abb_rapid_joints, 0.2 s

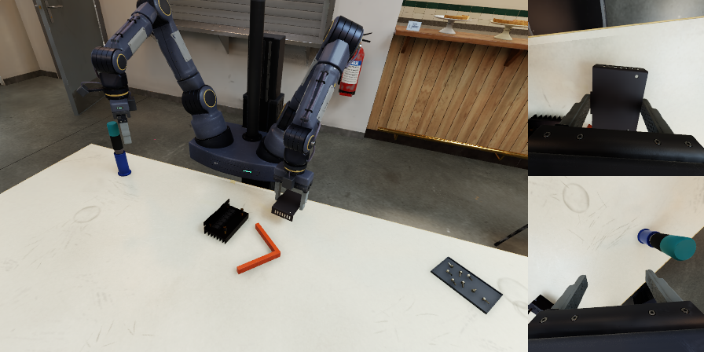R joints 10 8 11 102 -23 71 55, 403 -278 971, 0 0 -100, -71 -70 0, 92. L joints 6 15 -3 124 -30 42 3, 352 275 829, 0 0 -100, 19 98 0, 76. Torso joints 431. Base. Camera 1065 396 1420, -78 -24 -57, -33 94 6
T_ROB_R: MoveAbsJ [9.9,8.1,11.3,102.4,-23.0,71.3,54.6], vmax, fine, tool0;
T_ROB_R: g_MoveTo 92.0;
T_ROB_L: MoveAbsJ [6.4,15.1,-2.6,123.7,-29.6,41.8,2.7], vmax, fine, tool0;
T_ROB_L: g_MoveTo 76.4;
Set_torso [430.8];
Set_base [0.0,0.0,0.0];

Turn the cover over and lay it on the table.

T_ROB_R: MoveAbsJ [9.8,8.2,11.4,102.4,-23.3,71.3,54.9], vmax, fine, tool0;
T_ROB_L: MoveAbsJ [6.7,16.3,-3.1,124.3,-30.4,39.8,3.3], vmax, fine, tool0;
T_ROB_L: g_MoveTo 68.5;
